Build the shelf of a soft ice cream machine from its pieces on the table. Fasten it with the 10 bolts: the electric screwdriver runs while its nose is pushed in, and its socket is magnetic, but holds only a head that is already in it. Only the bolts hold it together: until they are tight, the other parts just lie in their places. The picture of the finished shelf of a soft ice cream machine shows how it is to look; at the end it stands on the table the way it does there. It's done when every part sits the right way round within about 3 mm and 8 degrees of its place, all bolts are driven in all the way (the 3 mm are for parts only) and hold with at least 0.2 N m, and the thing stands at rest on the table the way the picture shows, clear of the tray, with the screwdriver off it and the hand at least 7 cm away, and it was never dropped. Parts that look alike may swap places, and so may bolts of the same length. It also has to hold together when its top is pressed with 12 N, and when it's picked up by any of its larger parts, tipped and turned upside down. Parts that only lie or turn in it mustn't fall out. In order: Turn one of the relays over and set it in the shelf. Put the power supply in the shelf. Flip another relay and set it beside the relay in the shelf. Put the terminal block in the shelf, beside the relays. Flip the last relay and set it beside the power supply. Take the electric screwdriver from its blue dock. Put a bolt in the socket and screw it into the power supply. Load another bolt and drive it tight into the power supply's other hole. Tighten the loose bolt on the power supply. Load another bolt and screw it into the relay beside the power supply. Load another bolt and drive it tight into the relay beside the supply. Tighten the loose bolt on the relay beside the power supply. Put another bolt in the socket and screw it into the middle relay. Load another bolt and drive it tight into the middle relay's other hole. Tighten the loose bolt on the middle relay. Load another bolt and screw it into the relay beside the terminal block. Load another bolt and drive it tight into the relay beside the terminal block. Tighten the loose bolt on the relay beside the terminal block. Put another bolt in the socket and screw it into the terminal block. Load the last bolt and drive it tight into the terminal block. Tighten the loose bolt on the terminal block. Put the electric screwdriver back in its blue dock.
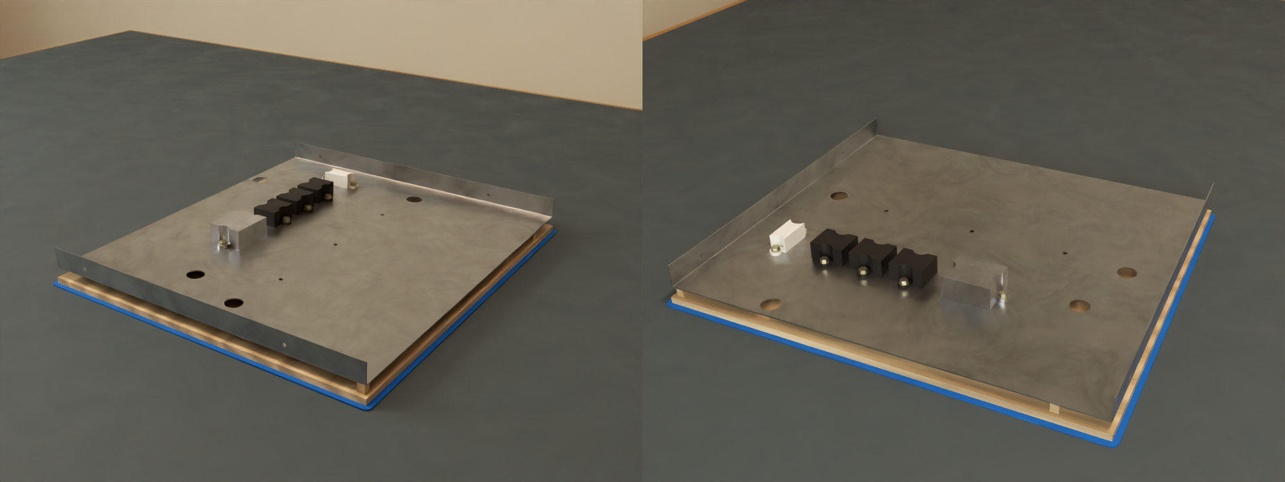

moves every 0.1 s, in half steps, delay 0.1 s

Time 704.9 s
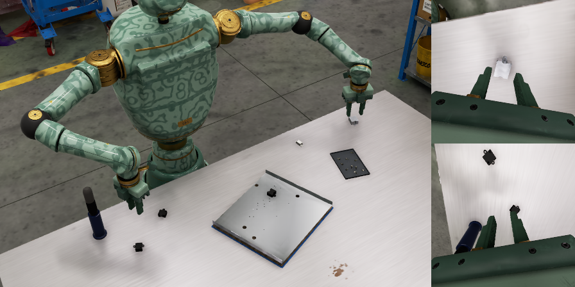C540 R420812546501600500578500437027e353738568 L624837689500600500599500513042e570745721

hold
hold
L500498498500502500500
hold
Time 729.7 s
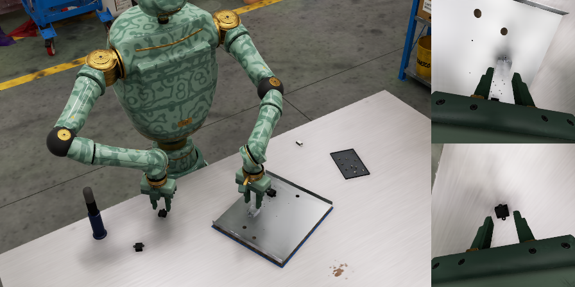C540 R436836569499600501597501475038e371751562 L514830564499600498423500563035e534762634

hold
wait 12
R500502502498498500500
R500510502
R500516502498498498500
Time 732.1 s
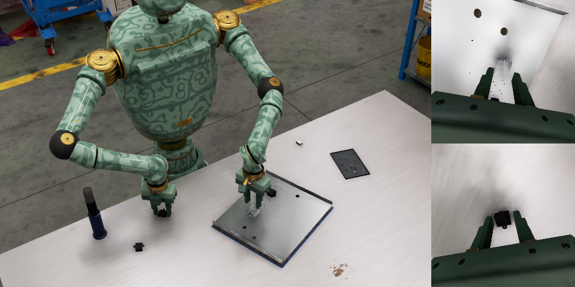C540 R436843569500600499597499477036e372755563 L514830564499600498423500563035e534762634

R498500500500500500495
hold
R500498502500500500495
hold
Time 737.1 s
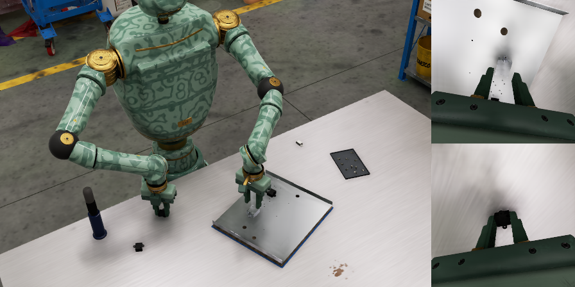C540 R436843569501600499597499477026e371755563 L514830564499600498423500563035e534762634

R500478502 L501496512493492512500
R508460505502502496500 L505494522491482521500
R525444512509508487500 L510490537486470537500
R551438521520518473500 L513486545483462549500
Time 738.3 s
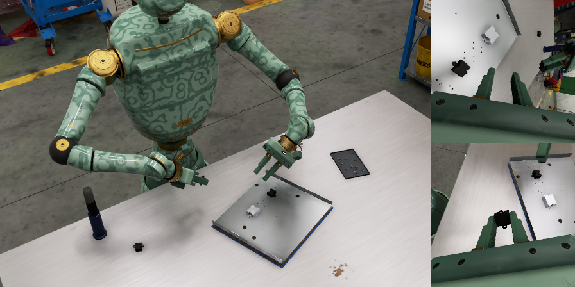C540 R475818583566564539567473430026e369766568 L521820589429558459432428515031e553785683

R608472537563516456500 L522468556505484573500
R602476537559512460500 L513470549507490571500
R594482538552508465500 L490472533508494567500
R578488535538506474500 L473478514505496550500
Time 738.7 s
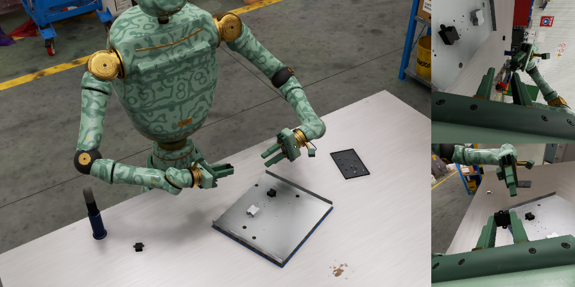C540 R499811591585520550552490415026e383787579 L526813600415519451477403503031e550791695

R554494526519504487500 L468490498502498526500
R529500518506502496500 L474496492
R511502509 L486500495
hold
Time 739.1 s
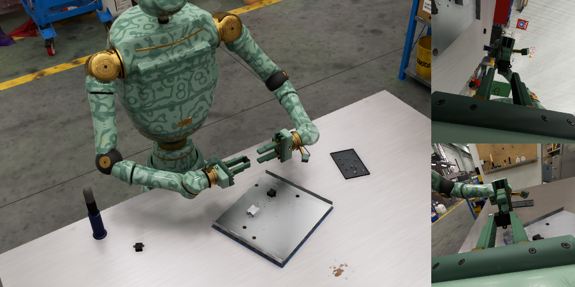C540 R511810596587500549549500413026e395795588 L520810601414500449500400500031e545795696

hold
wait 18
L498498500
L490498495
L481498491500502500500
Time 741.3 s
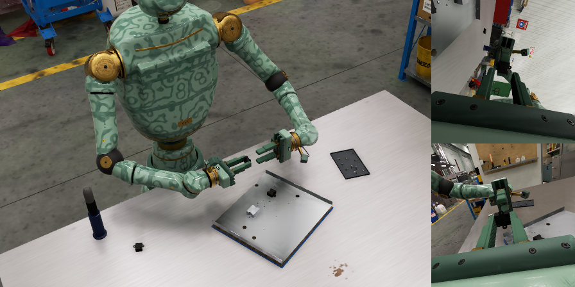C540 R512810597587500549549500413026e395796588 L520810601414500449500400500031e545795696

L475498488
L473498488
L475500488
L479500489
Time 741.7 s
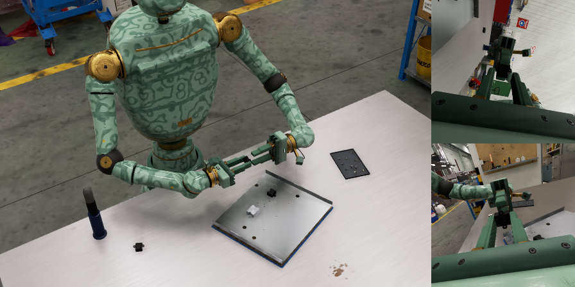C540 R512810596587500549549500413026e395796588 L515810598413500450500400500031e543796694

L483498489
L484498493
hold
hold
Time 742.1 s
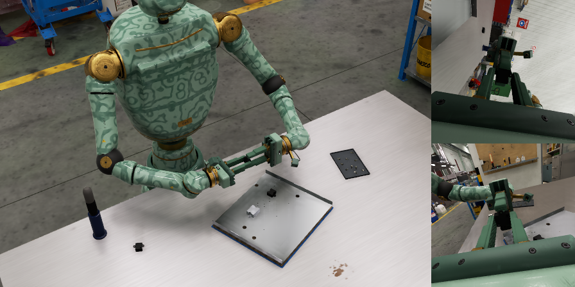C540 R512810597587500549549500413026e395796588 L511810596413500450500400500031e542797693

L500500500502500500495
hold
L500498500500500500495
hold
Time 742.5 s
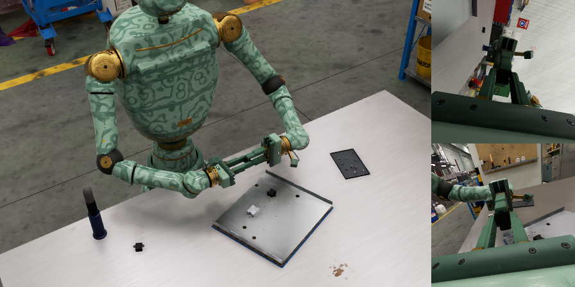C540 R512810597587500549549500413026e395796588 L510810596413500450500400500026e542797693

L500500500500500500495
hold
hold
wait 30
R500498500500500500514
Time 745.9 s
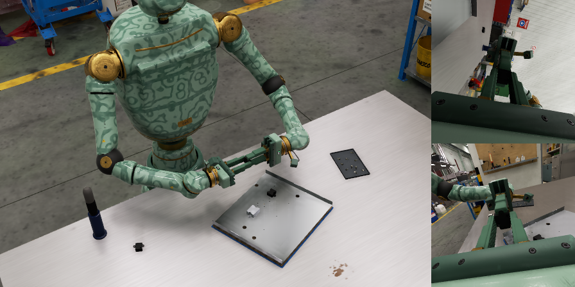C540 R512810596587501549549500413026e395796588 L510810596413500450500400500022e542797693

R500498500500500500510
hold
hold
R496500500 L502498502
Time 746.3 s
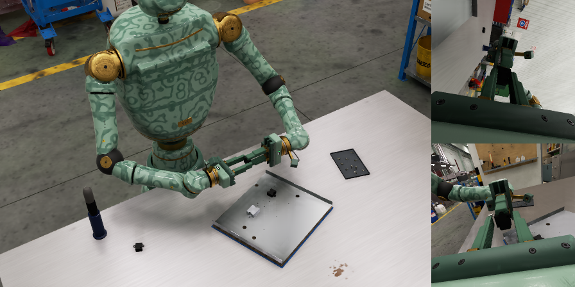C540 R512810596587501549549500413036e395795588 L510810596413500450500400500022e542797693

R486500493 L511498509
R473500486 L523500514498502496500
R456502475498500502500 L532510508496502474500
R440500466495500508500 L532520496493504449500
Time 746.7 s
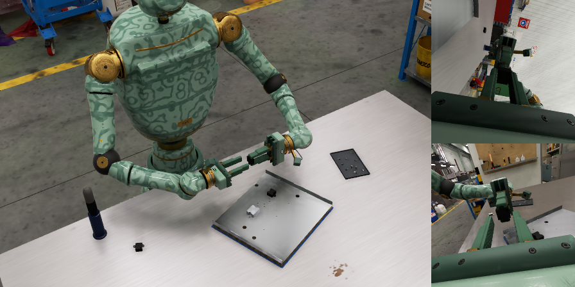C540 R507810594587501549549500413036e393795587 L514811597413503451496400501022e543796694

R429496459489498519500 L521524483492508433500
R421494455482498531500 L512526475493512427500e534466472
R415490450477500539500 L510526473493518425500
R413490448475500542500 L512526473495524426500
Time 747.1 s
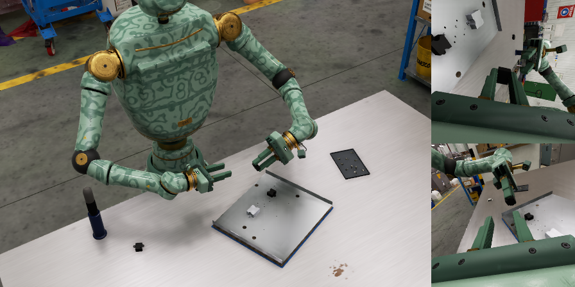C540 R491809585585521548549500413036e378786579 L518816593421542456449414509022e551789691

R411492448475498544500 L514524473499528428500
R407492452475498544500 L514522473501530430500
R405496454475500544500 L514520473504534432500
R407500454475500544500 L516520475508538434500
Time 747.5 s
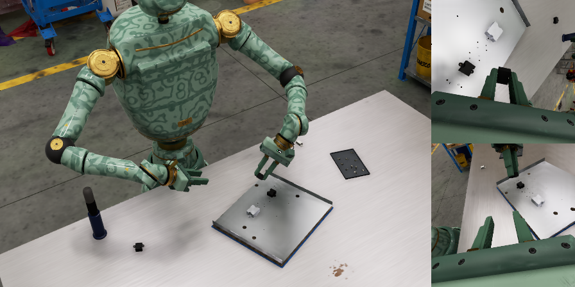C540 R471808574572556541549499413036e364766570 L521822587446579470416453526022e557779678

R405502452475500544500 L518520477512542437500
R403504448475500546500 L518522477516544439500
R403506448475498546500e480446495 L516532477518542445500
R405508450475498546500 L511540479519538453500
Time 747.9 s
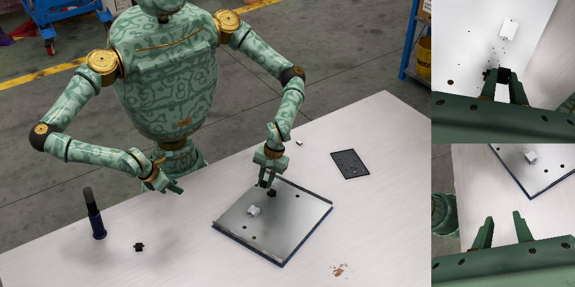C540 R450808563549583527549500413036e356751568 L525827582482598490415490552022e556768659

R407512450475500544500 L507540488514524471500
R405514448475500544500 L502532498505508488500
R409514452477500543500 L498518502500502498500
R419512457477500539500 L498506502
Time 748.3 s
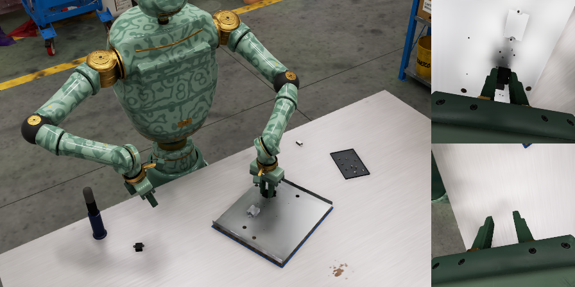C540 R430811553520597511549500413036e352744569 L527836580500600500423500563022e549765647

R440508466484500531500
R463504478491500519500
R485500489493500510500
hold
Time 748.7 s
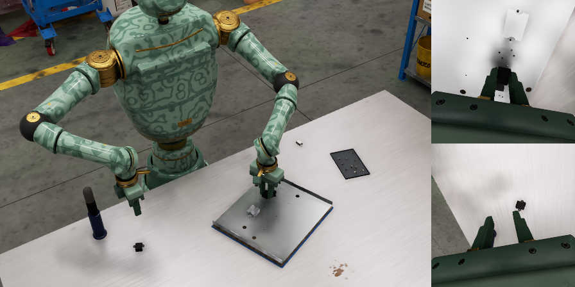C540 R418813546501600501549500413036e351741569 L526836579500600500423500564022e548766647

R500500500500498502500
hold
hold
hold
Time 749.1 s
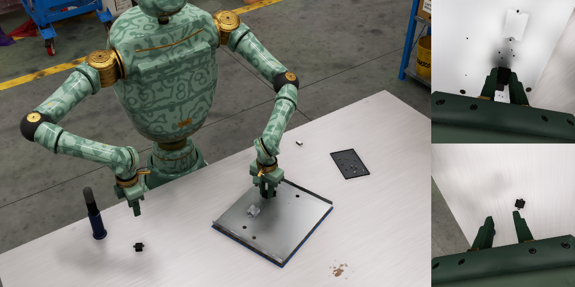C540 R418813546500600501550501413036e352741569 L526836580499600500423500564022e548766647

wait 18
L500500500
L500506500
L498512502
L498514502
L498512502
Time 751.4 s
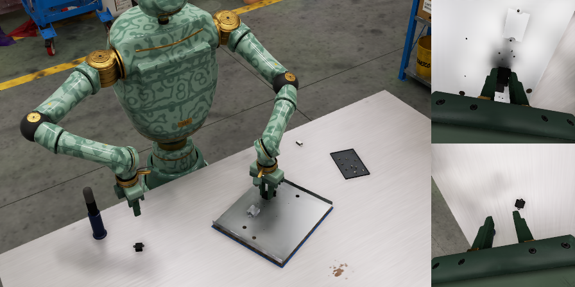C540 R418813546500600501550501413036e352741569 L526837579499600500423500564022e548767647

L500510502
L500508502
L500506500
L500506500
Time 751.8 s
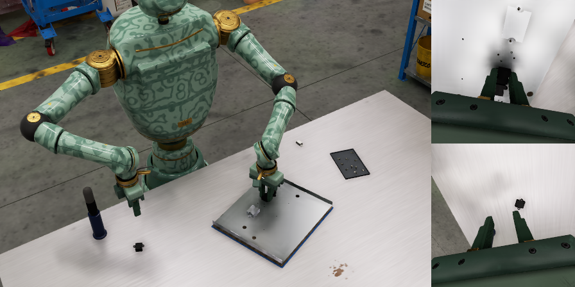C540 R418813546500600501550501413036e352741569 L526840580499600500423500564022e547768647

L500508500
L500508500498500500500
hold
hold
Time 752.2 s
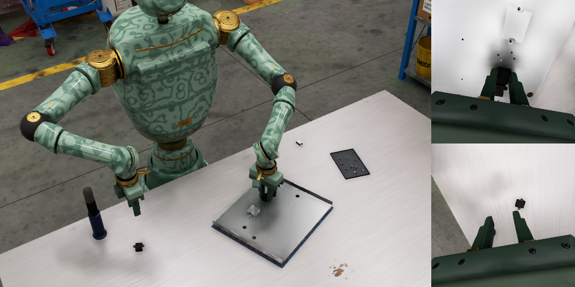C540 R418813546500600501550501413036e352741569 L526840580500600499423501563022e547768647

hold
hold
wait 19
L500506502
L500504502
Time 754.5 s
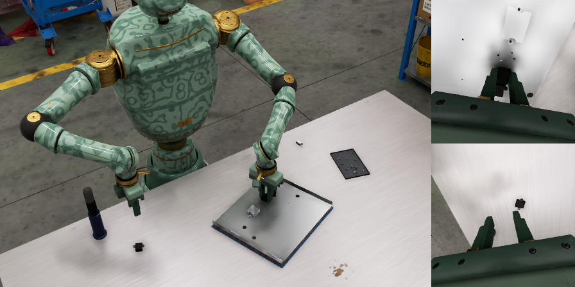C540 R418813546500600501550501413036e352741569 L526840580500600499423501563022e547768647

L500500502
L500496502
hold
L502498500
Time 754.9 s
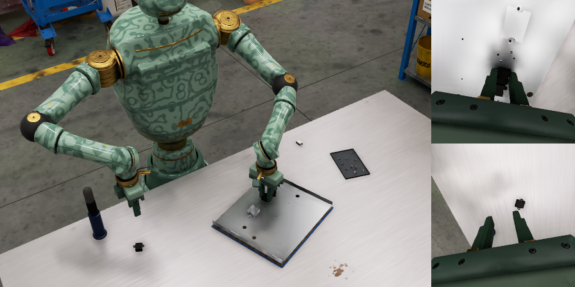C540 R418813546500600501550501413036e352741569 L526840580500600499423500564022e547768648

L502502498
L500506498
hold
L498504502
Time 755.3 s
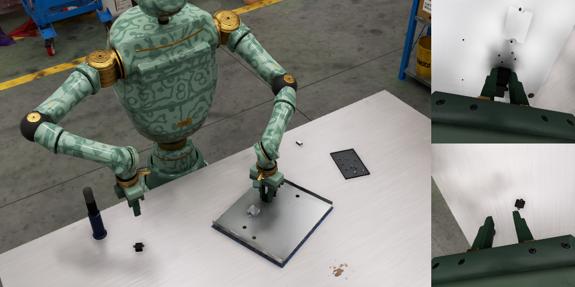C540 R418813546500600501550501413036e352741569 L526840579500600499423500564022e547768647

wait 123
L498502502500500500514
L500502502500500500505
L500498502
L500486500
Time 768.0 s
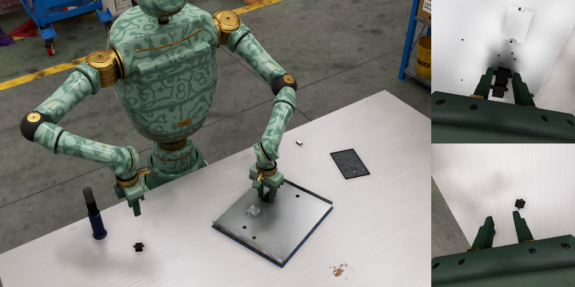C540 R418813546500600501550501413036e352741569 L526841579500600499423500564027e547769647

L502474502
L507456512500506500500
L510442527500518500503
L525452550500536500500
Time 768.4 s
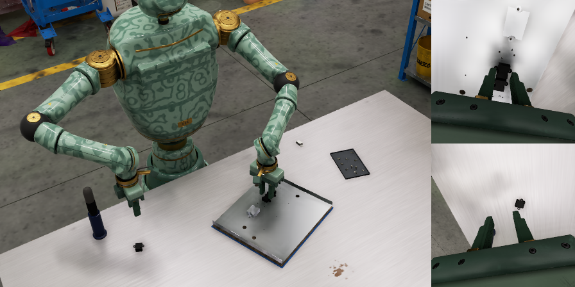C540 R418813546500600501550501413036e352741569 L527835580500600499424501565027e550766649

L539470575502552500495
L544480589502560500500
L542484593502562500500
L542486595502562498500
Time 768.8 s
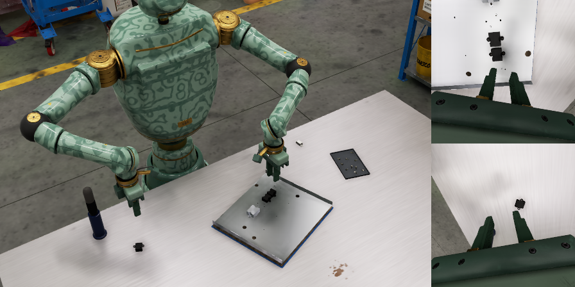C540 R418813546500600501550501413036e352741569 L534827595500600499451501587025e562759661

L542490593502562500500
L544494591502562500500
L544496589502562500500
L544498589502562500500
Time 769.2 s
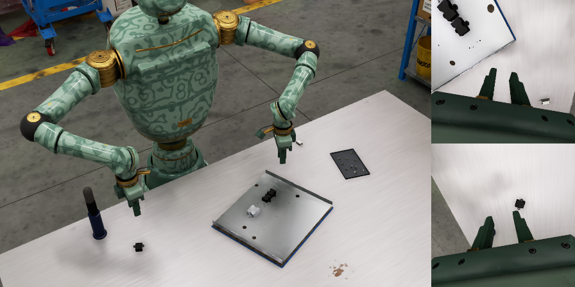C540 R418813546500600501550501413036e352741569 L544825615500600499496501600025e571752680

L544502589502562500500
L544506589500562500500
L544508589500562500500
L544512589502560500500
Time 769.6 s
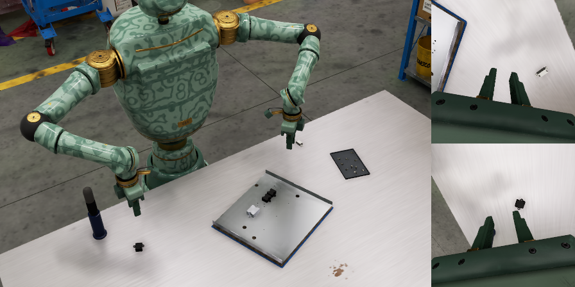C540 R418813546500600501550501413036e352741569 L554825634500600499542501591025e574747700

L544516587502560498500
L537532575500550498500
L526546558500538500500
L516546535502522500500
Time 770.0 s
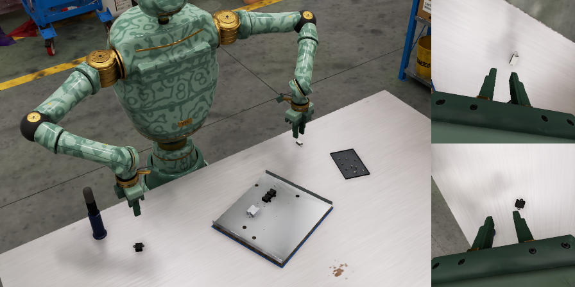C540 R418813546500600501550501413036e352741569 L563830652501600499577500564025e572743717

L505536512
L500520502500500500500
hold
hold
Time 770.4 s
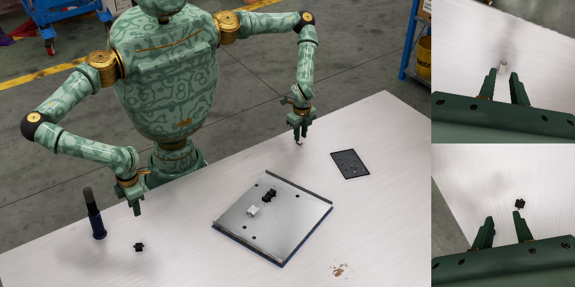C540 R418813546500600501550501413036e352741569 L565838657500600500583500556025e571744718

hold
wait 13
L498504502
L498514502
L498520500
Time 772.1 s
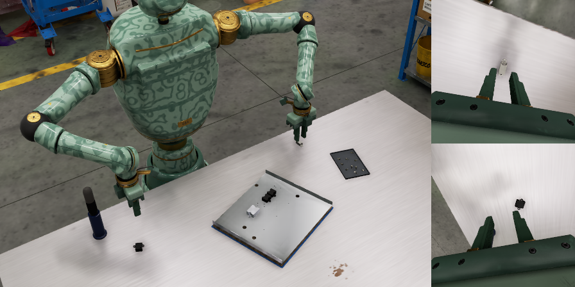C540 R418813546500600501550501413036e352741569 L565838657500600500582500557025e571744718

L498522500
L498520500
L500516500
L500510500
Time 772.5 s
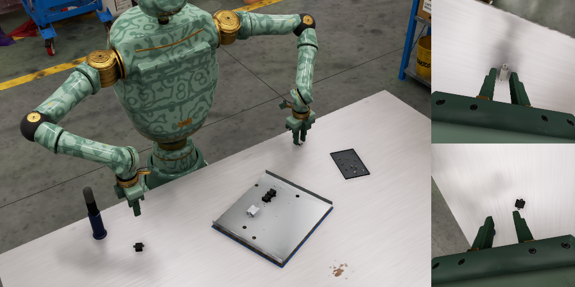C540 R418813546500600501550501413036e352741569 L565843657500600500582500557025e571746716

hold
hold
L500500502500502500495
hold
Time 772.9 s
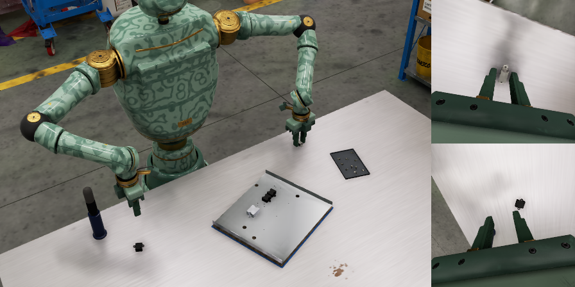C540 R418813546500600501550501413036e352741569 L565844657500600500583500556025e571747716

L500498500500500500495
L500498500
L500498500500500500495
hold
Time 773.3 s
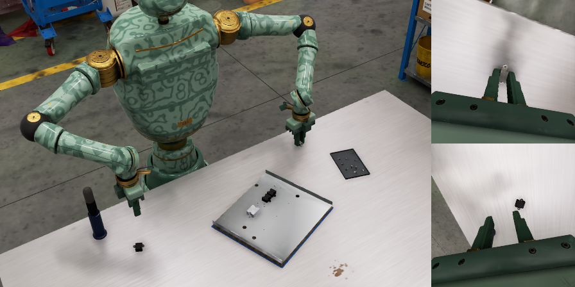C540 R418813546500600501550501413036e352741569 L565844657500600500583500556015e571747716

L500500500500500500497
hold
L498500500500500500497
L498500500500500500497
L500500502500500500497
L500500502500500500497e500494496
L500500502500500500497
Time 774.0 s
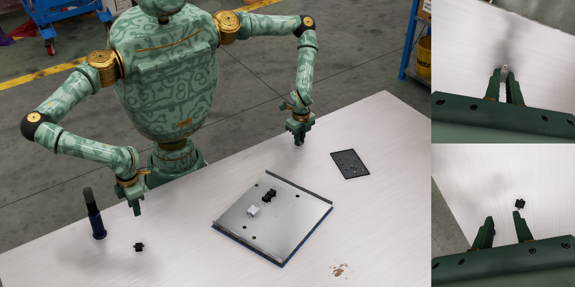C540 R418813546500600501550501413036e352741569 L565844657500600500583500556012e571747716

L500500500500500500497
L500500500500500500497
L500500500500500500505
hold
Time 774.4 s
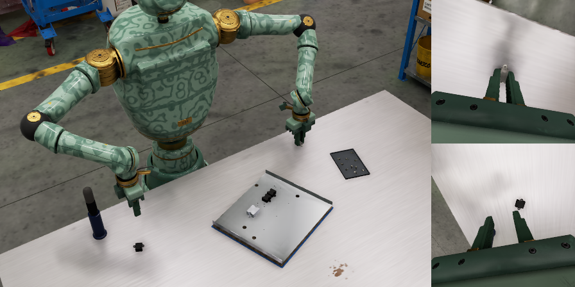C540 R418813546500600501550501413036e352741569 L565844657500600500583500556012e571746715

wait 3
L500498500
L498484500
L496468498
L493450484500498500500
L488442465500496500500
